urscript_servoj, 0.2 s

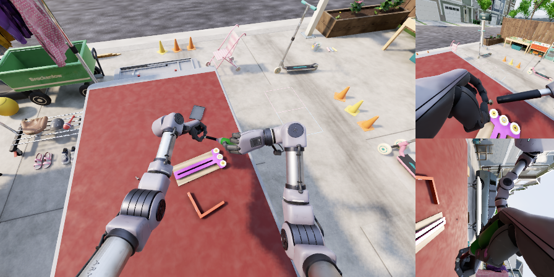R joints 31 6 86 80 -98 -120, 577 -87 1035, 50 65 -57, -66 71 24, 23, tips 15 26 124, 22 65 126, 5 64 125, -12 43 55, -28 40 51. L joints 48 -9 42 35 -65 -5, 671 15 929, -26 -58 -77, -95 31 9, 0, tips 15 -39 108, 21 -51 110, 5 -45 63, -12 -43 56, -28 -40 51. Torso joints 528. Base. Head 0 58. Camera 229 0 1627, 53 0 -85, 0 -100 0
servoj([0.5378, 0.1131, 1.5040, 1.3958, -1.7156, -2.0985]) # right
rq_move(193) # right
set_thumb([0.015, 0.026, 0.124]) # right
set_index([0.022, 0.065, 0.126]) # right
set_middle([0.005, 0.064, 0.125]) # right
set_ring([-0.012, 0.043, 0.055]) # right
set_little([-0.028, 0.040, 0.051]) # right
servoj([0.8422, -0.1651, 0.7339, 0.6176, -1.1290, -0.0890]) # left
rq_move(255) # left
set_thumb([0.015, -0.039, 0.108]) # left
set_index([0.021, -0.051, 0.110]) # left
set_middle([0.005, -0.045, 0.063]) # left
set_ring([-0.012, -0.043, 0.056]) # left
set_little([-0.028, -0.040, 0.051]) # left
set_torso([0.528])
set_base([0.000, 0.000, 0.0000])
set_head([-0.0014, 1.0121])

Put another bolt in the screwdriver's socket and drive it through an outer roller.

servoj([0.5446, 0.1179, 1.4757, 1.4002, -1.7299, -2.1819]) # right
rq_move(232) # right
set_thumb([0.017, 0.054, 0.115]) # right
set_index([0.022, 0.049, 0.121]) # right
set_middle([0.005, 0.050, 0.119]) # right
set_ring([-0.012, 0.042, 0.056]) # right
set_little([-0.027, 0.039, 0.052]) # right
servoj([0.8441, -0.1649, 0.7307, 0.6184, -1.1277, -0.0900]) # left
set_thumb([0.018, -0.047, 0.105]) # left
set_index([0.020, -0.042, 0.103]) # left
set_ring([-0.012, -0.043, 0.057]) # left
set_little([-0.027, -0.040, 0.051]) # left
set_head([0.0013, 1.0125])
